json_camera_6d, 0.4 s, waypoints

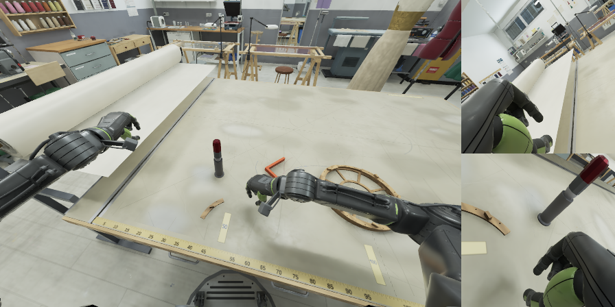R 87 168 570, -4 71 70, -63 -57 54, 11, tips 15 28 125, 15 66 126, 6 44 74, -10 40 66, -22 39 60. L -327 -74 536, -3 17 98, 4 98 -17, 10, tips 15 -29 124, 15 -64 125, 7 -44 74, -10 -40 66, -22 -39 59. Base. Head 0 45. Camera 1365, 0 -71 -71
{"right": {"position": [0.087, 0.168, 0.570], "rotation": [-0.779, 0.419, -0.467, -0.626, -0.566, 0.536], "gripper": 0.011, "thumb": [0.015, 0.028, 0.125], "index": [0.015, 0.066, 0.126], "middle": [0.006, 0.044, 0.074], "ring": [-0.010, 0.040, 0.066], "little": [-0.022, 0.039, 0.060]}, "left": {"position": [-0.327, -0.074, 0.536], "rotation": [0.999, -0.030, 0.036, 0.035, 0.985, -0.171], "gripper": 0.010, "thumb": [0.015, -0.029, 0.124], "index": [0.015, -0.064, 0.125], "middle": [0.007, -0.044, 0.074], "ring": [-0.010, -0.040, 0.066], "little": [-0.022, -0.039, 0.059]}, "base": [0.000, 0.000, 0.000], "head": [0.001, 0.787]}

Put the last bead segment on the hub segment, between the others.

{"right": {"position": [-0.063, 0.171, 0.580], "rotation": [-0.961, 0.191, -0.201, -0.277, -0.688, 0.670], "gripper": 0.011, "thumb": [0.015, 0.028, 0.124], "index": [0.015, 0.065, 0.126], "middle": [0.006, 0.044, 0.074], "ring": [-0.010, 0.040, 0.066], "little": [-0.022, 0.039, 0.060]}, "left": {"position": [-0.327, -0.074, 0.536], "rotation": [0.999, -0.030, 0.034, 0.036, 0.985, -0.170], "gripper": 0.010, "thumb": [0.015, -0.029, 0.124], "index": [0.015, -0.065, 0.125], "middle": [0.007, -0.044, 0.074], "ring": [-0.010, -0.040, 0.065], "little": [-0.022, -0.039, 0.059]}, "base": [0.000, 0.000, 0.000], "head": [0.001, 0.787]}
